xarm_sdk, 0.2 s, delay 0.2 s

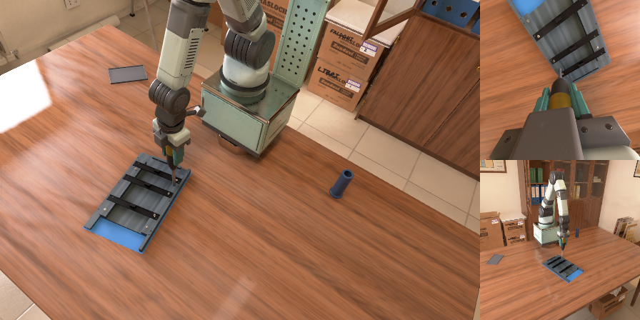R 338 -32 936, 0 0 -100, -13 -99 0, 37. Camera 781 397 1703, -56 -28 -78, -57 81 12
arm.set_servo_cartesian([338.4, -32.5, 935.6, 180.0, 0.0, -7.3])
arm.set_gripper_position(335)

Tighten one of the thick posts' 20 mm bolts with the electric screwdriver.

arm.set_servo_cartesian([338.4, -32.5, 932.5, 180.1, 0.0, -7.3])
arm.set_gripper_position(0)
